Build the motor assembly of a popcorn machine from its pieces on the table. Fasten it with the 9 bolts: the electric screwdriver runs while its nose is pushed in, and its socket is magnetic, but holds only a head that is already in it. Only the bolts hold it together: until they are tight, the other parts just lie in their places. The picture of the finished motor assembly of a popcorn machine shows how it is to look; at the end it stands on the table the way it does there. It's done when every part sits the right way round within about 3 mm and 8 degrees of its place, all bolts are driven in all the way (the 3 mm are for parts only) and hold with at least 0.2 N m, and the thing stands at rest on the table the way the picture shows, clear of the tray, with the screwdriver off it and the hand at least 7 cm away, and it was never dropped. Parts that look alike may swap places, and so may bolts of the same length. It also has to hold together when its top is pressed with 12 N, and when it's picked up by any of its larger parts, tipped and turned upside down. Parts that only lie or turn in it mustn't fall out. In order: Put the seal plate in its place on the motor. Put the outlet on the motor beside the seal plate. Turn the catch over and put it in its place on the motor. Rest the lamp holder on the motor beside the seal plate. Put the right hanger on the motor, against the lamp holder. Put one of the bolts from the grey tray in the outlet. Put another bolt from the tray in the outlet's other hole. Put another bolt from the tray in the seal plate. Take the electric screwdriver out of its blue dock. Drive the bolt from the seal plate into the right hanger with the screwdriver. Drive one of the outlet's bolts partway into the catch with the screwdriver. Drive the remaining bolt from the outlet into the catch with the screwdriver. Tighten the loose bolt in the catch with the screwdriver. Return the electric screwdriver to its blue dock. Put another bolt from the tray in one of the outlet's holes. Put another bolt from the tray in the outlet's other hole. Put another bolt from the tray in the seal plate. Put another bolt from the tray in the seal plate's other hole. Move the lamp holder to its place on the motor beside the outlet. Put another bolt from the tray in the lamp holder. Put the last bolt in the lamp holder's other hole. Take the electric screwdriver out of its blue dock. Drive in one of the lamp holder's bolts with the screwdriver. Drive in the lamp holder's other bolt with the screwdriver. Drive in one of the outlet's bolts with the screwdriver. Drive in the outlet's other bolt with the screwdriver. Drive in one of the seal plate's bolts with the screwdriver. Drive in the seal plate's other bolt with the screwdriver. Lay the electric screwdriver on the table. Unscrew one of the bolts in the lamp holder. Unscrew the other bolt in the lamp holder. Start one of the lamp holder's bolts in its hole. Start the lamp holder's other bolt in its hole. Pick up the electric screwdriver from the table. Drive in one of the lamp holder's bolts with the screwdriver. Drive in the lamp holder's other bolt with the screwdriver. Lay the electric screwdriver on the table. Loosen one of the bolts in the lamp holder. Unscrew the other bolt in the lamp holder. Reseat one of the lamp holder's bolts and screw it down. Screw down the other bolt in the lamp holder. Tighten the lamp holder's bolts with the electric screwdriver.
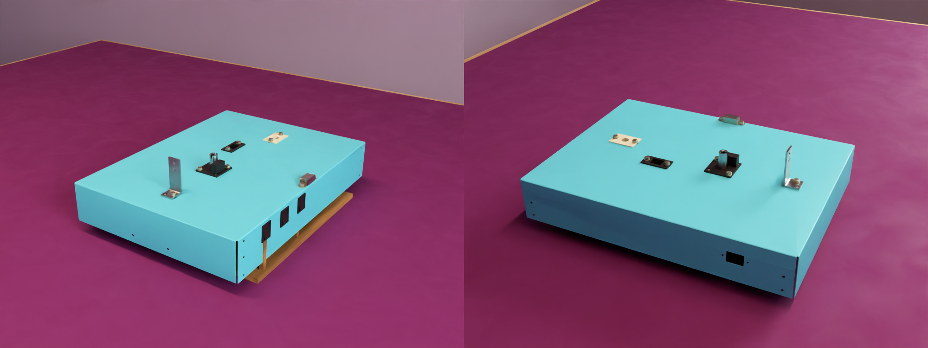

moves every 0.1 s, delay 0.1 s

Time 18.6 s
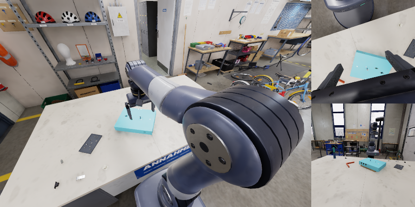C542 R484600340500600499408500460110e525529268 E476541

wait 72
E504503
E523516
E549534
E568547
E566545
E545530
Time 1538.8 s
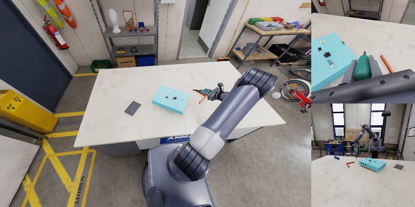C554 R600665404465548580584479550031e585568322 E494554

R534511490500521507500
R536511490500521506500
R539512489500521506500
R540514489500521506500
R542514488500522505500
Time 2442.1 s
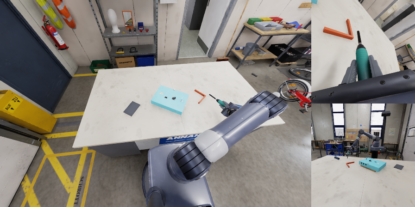C553 R641686384500541591538416538031e605588308 E494554

R499491501501485478500
R499491501501484477500
R499492502501484478500
R499493502502485479500
R499493501502485478500
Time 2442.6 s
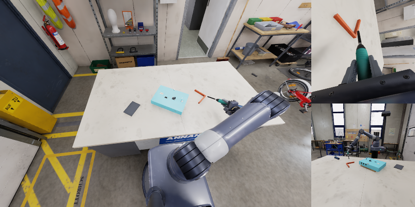C553 R641682385490543590481411541031e605587307 E494554

R499492501502484477500
R499492501502484478500
R499493501502484479500
R500492501502484478500
R500492500503484478500
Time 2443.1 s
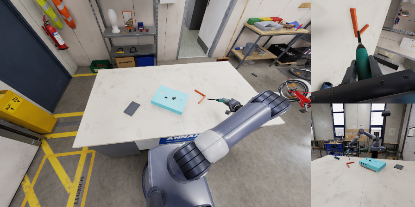C553 R641678386481546587436428525031e605586307 E494554

R500492501503484478500
R500493502503484479500
R499492502503484479500
R499493501503484479500
R500492502503483478500
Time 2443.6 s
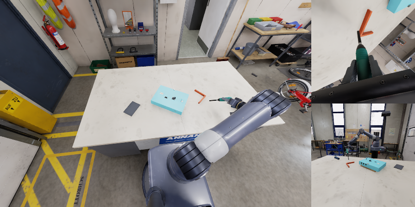C553 R641675387475551582408461497031e604585307 E494554

R500493503503483479500
R500495503503483480500
R500499502503484481500
R500506500502490489500
R500511499501496496500
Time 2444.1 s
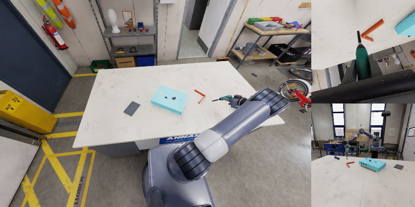C553 R642674388471557577406498466031e604586309 E494554

R500508499
hold
R499498499
hold
hold
hold
